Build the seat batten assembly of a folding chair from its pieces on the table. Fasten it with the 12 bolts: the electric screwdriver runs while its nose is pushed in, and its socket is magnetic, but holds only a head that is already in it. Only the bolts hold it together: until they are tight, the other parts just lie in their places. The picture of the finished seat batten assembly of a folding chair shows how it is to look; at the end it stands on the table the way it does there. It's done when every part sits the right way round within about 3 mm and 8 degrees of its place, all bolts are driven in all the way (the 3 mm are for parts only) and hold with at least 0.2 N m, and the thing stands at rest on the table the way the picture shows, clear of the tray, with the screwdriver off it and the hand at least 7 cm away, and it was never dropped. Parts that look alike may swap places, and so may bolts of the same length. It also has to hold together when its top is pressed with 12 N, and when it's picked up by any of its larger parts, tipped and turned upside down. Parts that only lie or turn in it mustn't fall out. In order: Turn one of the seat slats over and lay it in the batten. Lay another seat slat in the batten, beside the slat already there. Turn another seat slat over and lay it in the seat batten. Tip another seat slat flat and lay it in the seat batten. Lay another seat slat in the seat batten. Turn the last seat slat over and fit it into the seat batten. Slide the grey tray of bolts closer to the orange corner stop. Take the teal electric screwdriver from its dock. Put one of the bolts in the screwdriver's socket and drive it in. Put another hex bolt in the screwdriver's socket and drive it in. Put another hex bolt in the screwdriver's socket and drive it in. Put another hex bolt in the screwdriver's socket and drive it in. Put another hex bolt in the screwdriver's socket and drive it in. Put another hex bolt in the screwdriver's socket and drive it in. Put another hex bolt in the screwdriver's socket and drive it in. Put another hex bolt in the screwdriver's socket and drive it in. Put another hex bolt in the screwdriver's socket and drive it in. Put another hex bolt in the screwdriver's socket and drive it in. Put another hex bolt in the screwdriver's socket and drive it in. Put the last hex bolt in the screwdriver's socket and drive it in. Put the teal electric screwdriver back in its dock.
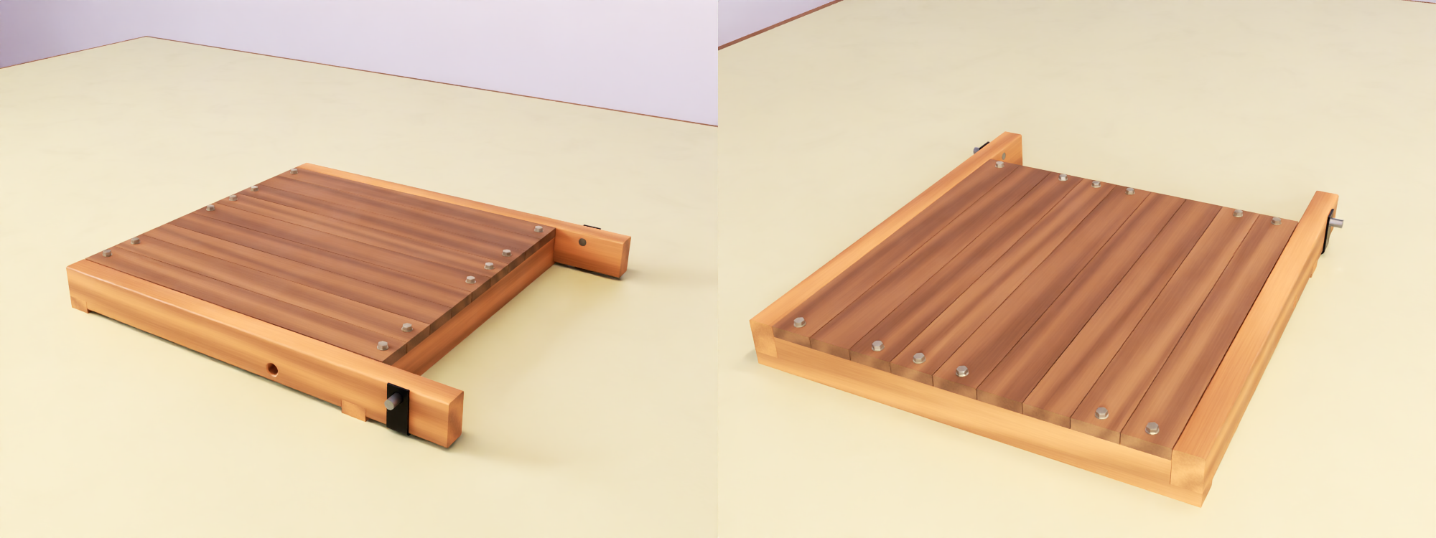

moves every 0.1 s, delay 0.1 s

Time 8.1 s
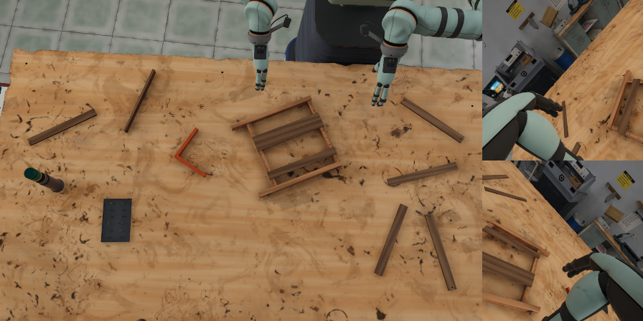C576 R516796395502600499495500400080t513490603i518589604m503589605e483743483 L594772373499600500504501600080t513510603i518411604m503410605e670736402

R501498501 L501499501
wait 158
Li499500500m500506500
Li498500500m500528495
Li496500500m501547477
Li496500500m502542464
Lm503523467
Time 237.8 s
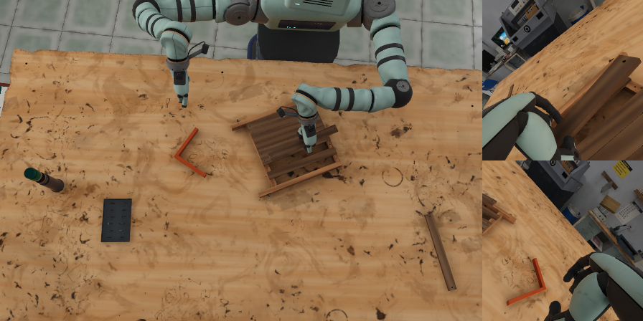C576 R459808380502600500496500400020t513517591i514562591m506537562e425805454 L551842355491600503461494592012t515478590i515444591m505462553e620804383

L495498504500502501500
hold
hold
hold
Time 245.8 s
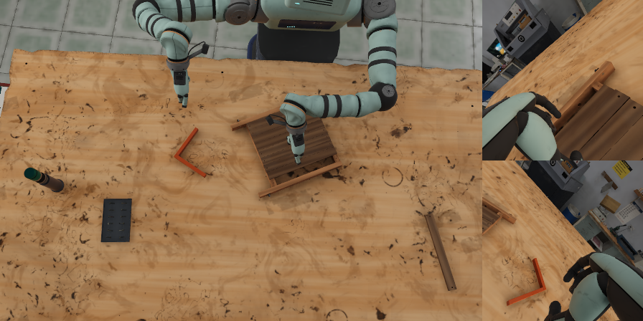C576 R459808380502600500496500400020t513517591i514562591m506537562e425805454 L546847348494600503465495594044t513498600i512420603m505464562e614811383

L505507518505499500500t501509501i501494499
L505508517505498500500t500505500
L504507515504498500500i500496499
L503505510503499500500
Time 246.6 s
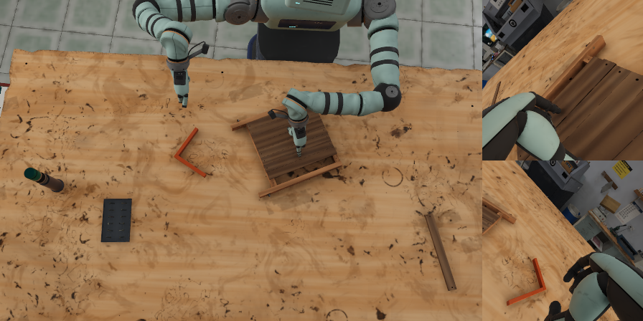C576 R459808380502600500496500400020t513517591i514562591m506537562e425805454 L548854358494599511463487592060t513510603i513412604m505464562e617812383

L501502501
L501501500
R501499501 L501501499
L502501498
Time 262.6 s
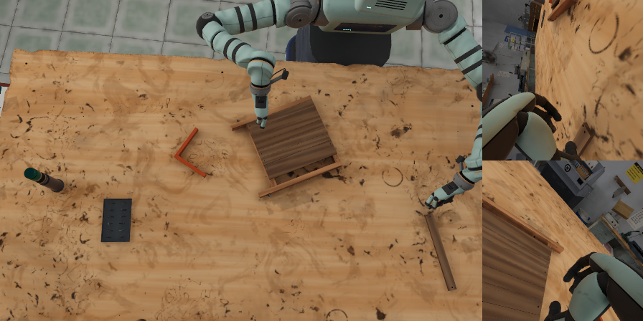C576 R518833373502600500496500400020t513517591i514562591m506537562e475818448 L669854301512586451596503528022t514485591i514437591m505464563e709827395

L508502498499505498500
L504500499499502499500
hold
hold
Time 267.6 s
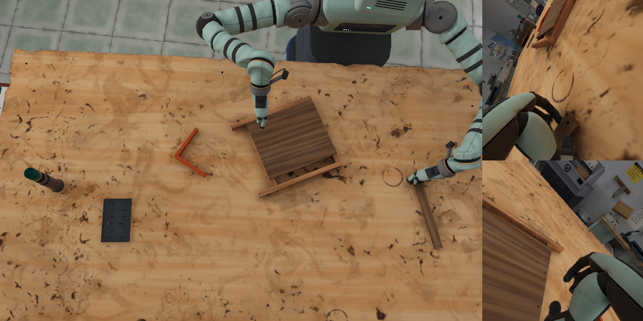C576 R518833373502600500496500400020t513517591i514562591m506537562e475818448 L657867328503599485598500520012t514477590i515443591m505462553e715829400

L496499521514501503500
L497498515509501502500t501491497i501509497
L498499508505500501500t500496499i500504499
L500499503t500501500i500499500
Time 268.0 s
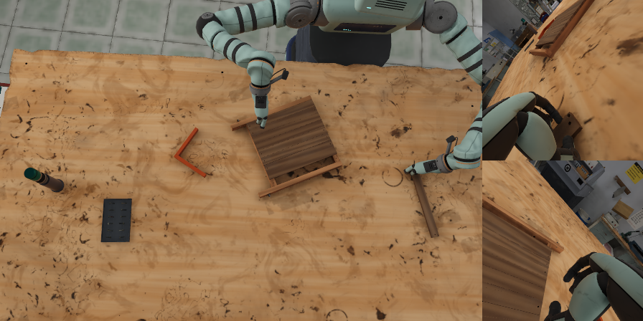C576 R518833373502600500496500400020t513517591i514562591m506537562e475818448 L656867335500600500598500520012t514477590i514443591m505462553e716828400

L500499502
Lt500502500i500498500
Lt500503500i500498500
Lt500506500i500495500
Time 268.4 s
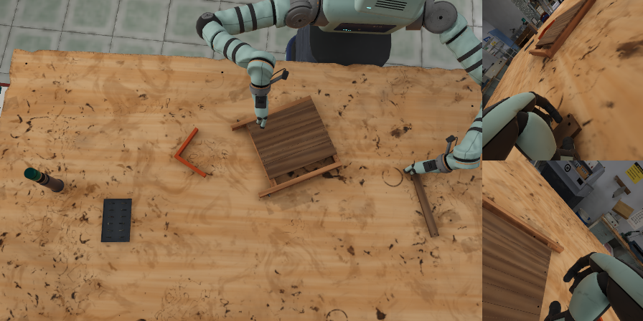C576 R518833373502600500496500400020t513517591i514562591m506537562e475818448 L656867335500600501598500520015t514479590i514440591m505462553e716828400

Lt500506500m500501504
Li499497500m500502506
Lm500501506
Lm500500505
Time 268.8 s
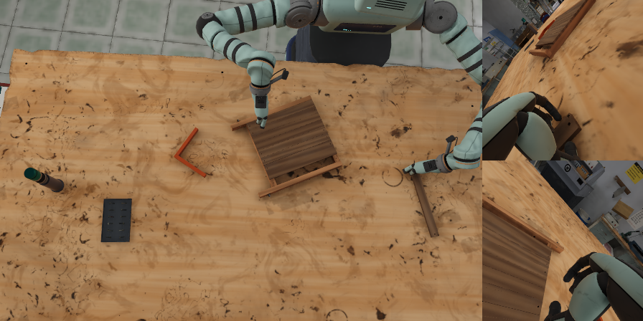C576 R518833373502600500496500400020t513517591i514562591m506537562e475818448 L656867335500600501598500520022t513485590i514436591m505464558e716828400

L501498497m500499504
L502498492
L503499486
L504498480
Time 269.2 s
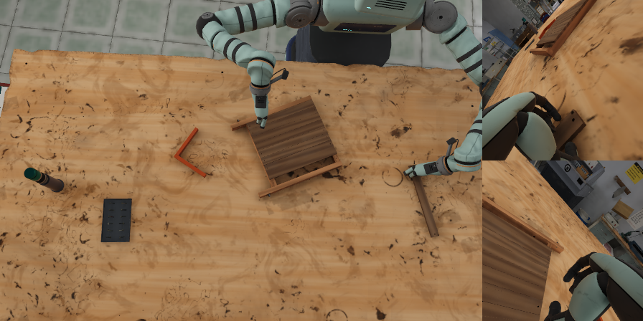C576 R518833373502600500496500400020t513517591i514562591m506537562e475818448 L657867331500600501598500520023t514485590i513436591m505463562e713828398

L505498476
L506498474
L506497474
L506497476
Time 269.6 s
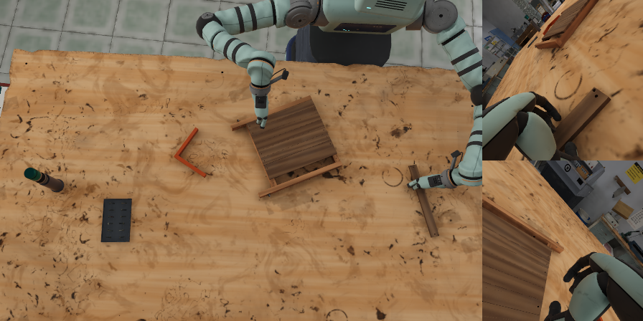C576 R518833373502600500496500400020t513517591i514562591m506537562e475818448 L659867320500600501598500520023t514485590i513436591m505463562e703827391

L504497482
L503497489
L502498495
hold
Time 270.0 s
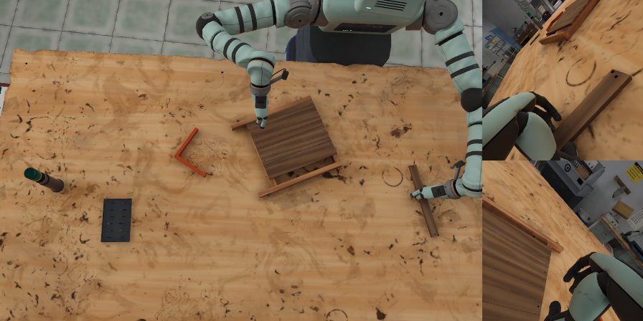C576 R518833373502600500496500400020t513517591i514562591m506537562e475818448 L660867314500600501598500520023t514485590i513436591m505463562e695826387

hold
hold
hold
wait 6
L500499501
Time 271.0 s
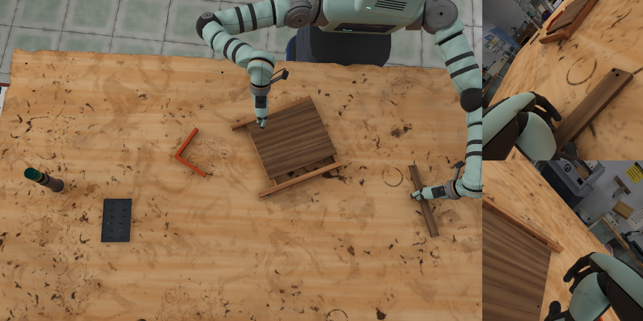C576 R518833373502600500496500400020t513517591i514562591m506537562e475818448 L660867313500600501598500520023t514485590i513436591m505463562e695826387

L500500501
L500502501
L501503501
L501503501
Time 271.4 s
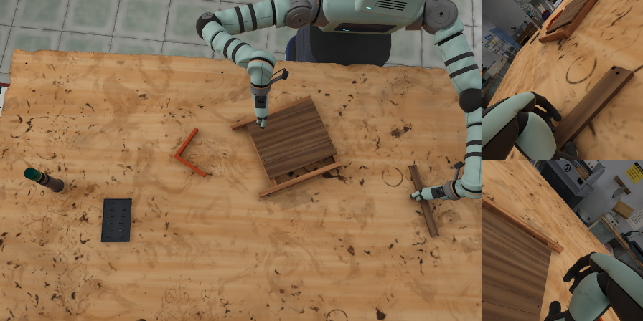C576 R518833373502600500496500400020t513517591i514562591m506537562e475818448 L660868313500600501598500520023t514485590i514436591m505463562e694826387

Li500500501
hold
hold
Lt500497500i500503501
Lt500496500i500504501
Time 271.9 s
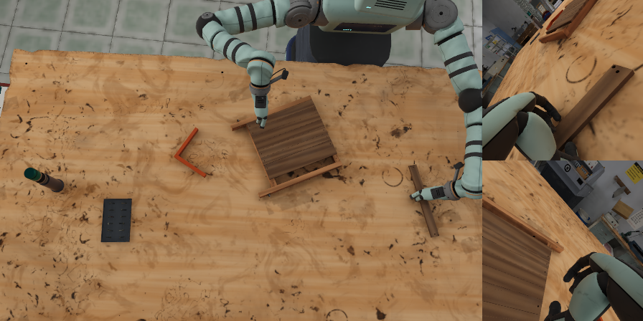C576 R518833373502600500496500400020t513517591i514562591m506537562e475818448 L660868313500600500598500520022t514485590i514437590m505463562e694826387

hold
L502502502t500497500i500504501
Lt500497500i500504501
Li500504501
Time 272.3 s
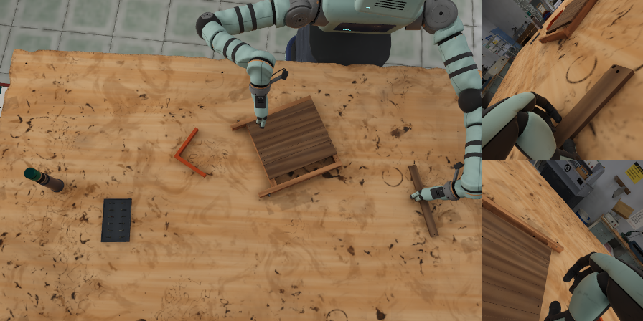C576 R518833373502600500496500400020t513517591i514562591m506537562e475818448 L660868313500600500598500520016t514481590i514441591m505463562e694826387

Lt501497500i501504501
Li500502501
Lt500499500i500502500
Lt500495498i501506498m500500498
Lt501490496i502510496m500500497
hold
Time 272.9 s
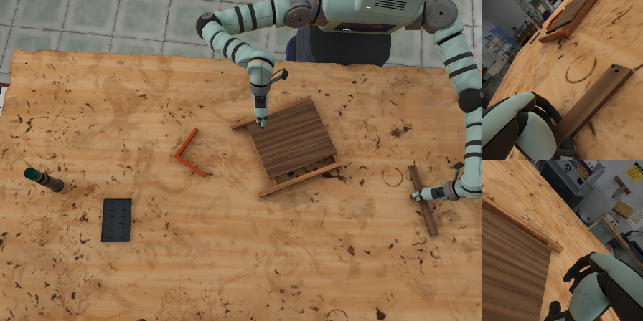C576 R518833373502600500496500400020t513517591i514562591m506537562e475818448 L660868313500600501598500520013t514479590i515443590m505463560e694826387

Lt501489497i502511497m500500497
hold
Lm500500497
Li501511496
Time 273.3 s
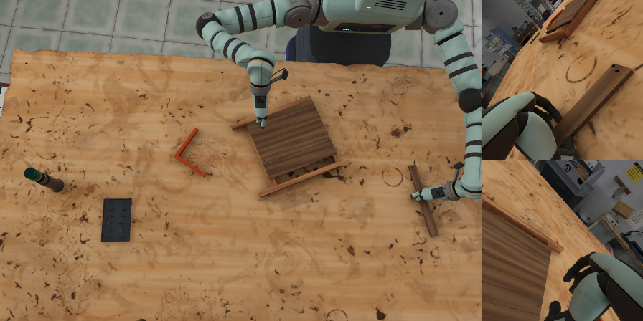C576 R518833373502600500496500400020t513517591i514562591m506537562e475818448 L660868313500600500598500520012t514478590i515443591m505463556e694826387

Lm500500498
Lm500500498
Lm500500498
Lm500499498
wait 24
Lt501489496
L501501501
L501499501
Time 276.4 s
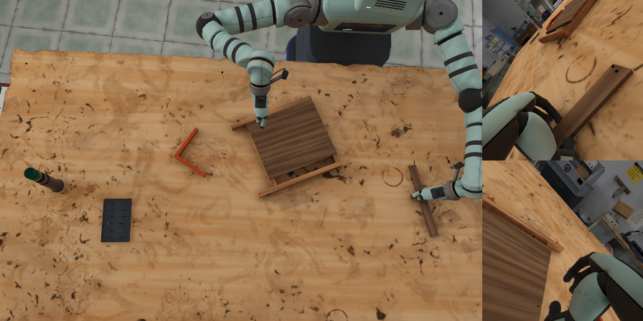C576 R518833373502600500496500400020t513517591i514562591m506537562e475818448 L660868313500600500598500520013t514479590i514443591m505462553e693826387

L501494502
L501487502
L499478504501499501500
L497472506503497502500
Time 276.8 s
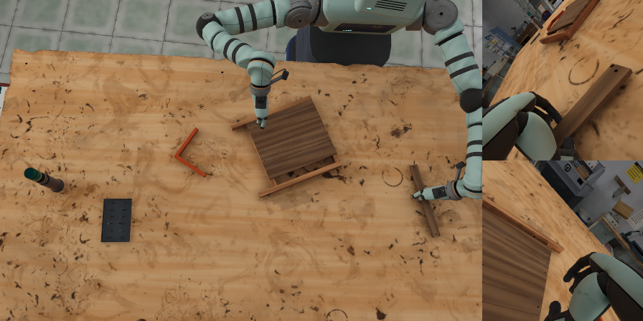C576 R518833372502600500496500400020t513517591i514562591m506537562e475818448 L660863313500600501598500521013t514479591i514444591m505462553e695824387

L494471508505495504500
L491472511507493505500e504488501
L489473513509491507500
L487474514510490508500
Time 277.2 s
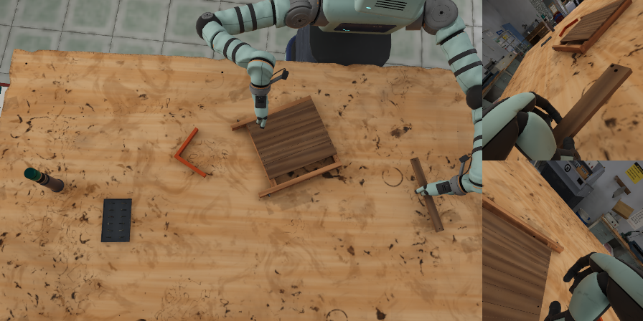C576 R518833373502600500496500400020t513517591i514562591m506537562e475818448 L656851317492599511595504531013t514479591i514444591m505462553e698819388

L486477515512489508500
Rt500499500i500501500 L486478515512489509500
R502497500500500499500t500497500i500502500 L486477516512489509500
R505495498501501497500 L485477517512488509500
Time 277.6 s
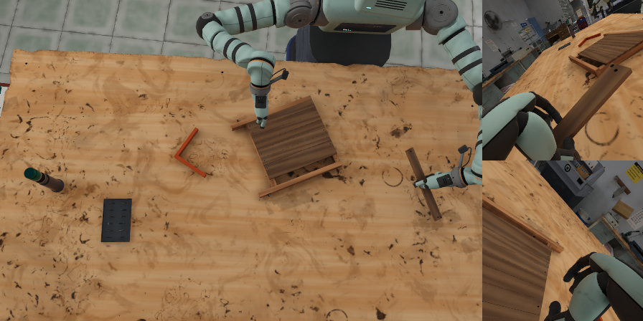C576 R519833372503600501495501400022t513515591i514564591m506537562e475817447 L648840325475593527586509551013t514479591i514444591m505462553e703817390

R510492494502502493500 L485477517512488509500
R515488489502503490500 L485477516512489509500
R518484484502504487500 L485477516512489509500
R522482481503504484500 L486477517512489509500
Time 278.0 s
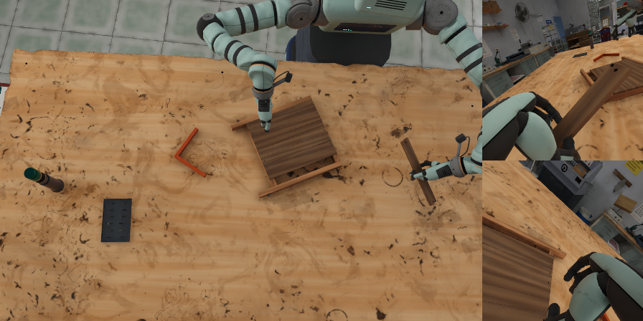C576 R525828367517598504491505400024t513514591i514564591m506537562e477813441 L641831331459584536576508565013t514478591i514444591m505462553e708815393

R524481480503504483500 L487477516512489509500
R525479480503504483500e514508466 L486478516512489509500
R526478482503505483500 L485478516511489509500
R527479485503505483500 L486477516511489508500
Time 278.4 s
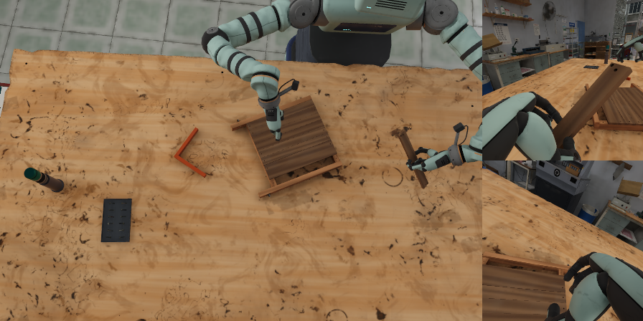C576 R538819357545589508487515402024t513514591i514564591m506537562e482813428 L633820339441569542560504580013t514478591i514444591m505462553e713813397

R528479490503505483500 L486478516512489509500
R529478495503505482500 L485478516512488509500
R530479498503504483500 L486477516512489508500e507489507
R531480500503504483500 L486476518512489509500
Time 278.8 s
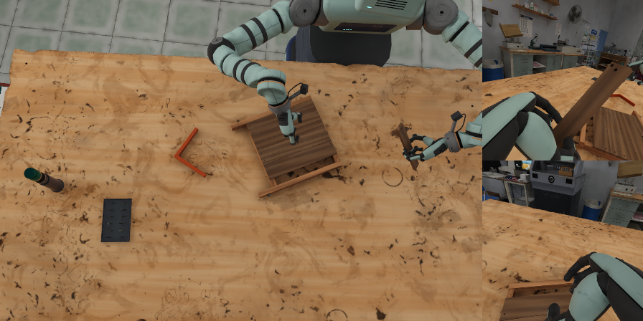C576 R551810355564576508485523404024t513514591i514564591m506537562e487813421 L627811345427554542547496588013t514478591i514444591m505462553e717808400

R531480500503505482500e511506484 L486477517511489509500
R530479500503505483500 L486477517511489509500
R529479503503505483500 L485478517512488508500
R529479508503505482500 L485478518512489508500
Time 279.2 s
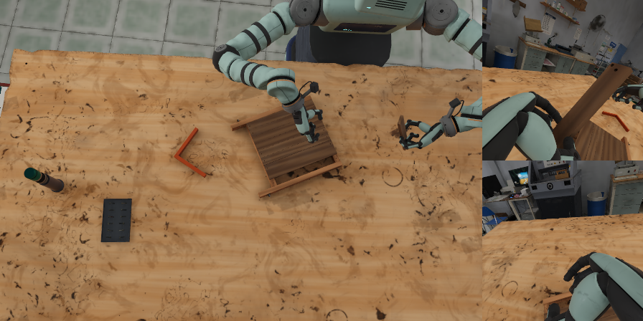C576 R565801355582557506485532407024t513514591i514564591m506537562e490813415 L620801352414537535532484594013t514478591i514444591m505462553e720802404

R528480512503504482500 L485477518512489509500
R528482513504504483500 L484477518512488509500
R529482516504505483500e507507492 L484478519511489508500
R529481520503505483500 L485478519511489508500
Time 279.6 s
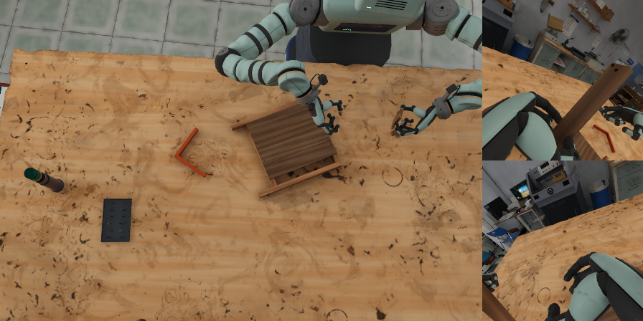C576 R578792360594533502488541410024t513514591i514564591m506537562e493815413 L613791360405520525518471594013t514478591i514444591m505462553e721792407

R528482522503504483500 L486478518512488508500
R528483522504504483500 L485478518512489508500
R524486520504503485500 L485480517511490508500
R520488516503503487500 L487483514509491507500
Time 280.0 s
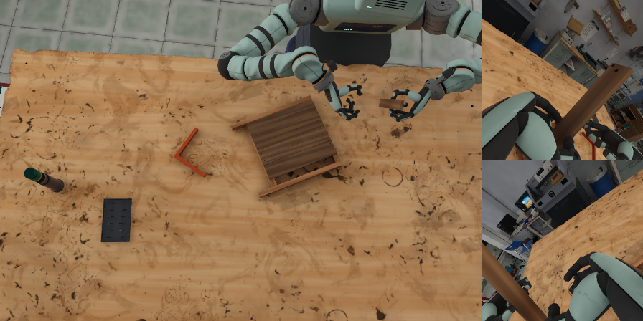C576 R591785369600509497493548413024t513514591i514564591m506537562e495815410 L606782367401505511507456590012t514478590i514444591m505462553e718783409

R514490512502502491500 L491487510507494505500e492488499
R509493508501501494500 L495491506504496503500
R505496505500501497500 L497495504502498501500
hold
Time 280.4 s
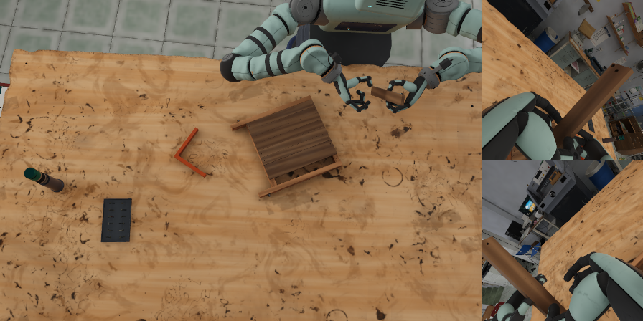C576 R596782372600499494496551414024t513514591i514564591m506537562e496815409 L603778369400500504504450587012t514478590i514444591m505462553e716779409

L500498501
hold
hold
hold
hold
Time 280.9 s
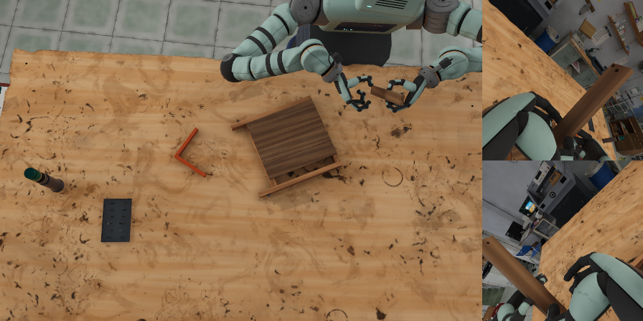C576 R595782372600499494496551414024t513514591i514564591m506537562e496815409 L603777369400500504504450587012t514478590i514444591m505462553e716779409

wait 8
R502498501
R507498500
R514499500500499501500e512503487
R519498499 Li502511495
